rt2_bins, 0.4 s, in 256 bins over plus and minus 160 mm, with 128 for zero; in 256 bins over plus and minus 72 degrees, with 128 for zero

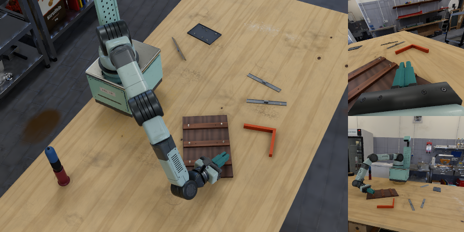R 520 -121 57, 25 95 -18, 97 -25 0, 5. Camera 917 -1001 1465, -37 53 -77, 86 51 -6

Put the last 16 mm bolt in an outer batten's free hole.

0 128 129 124 128 128 128 247
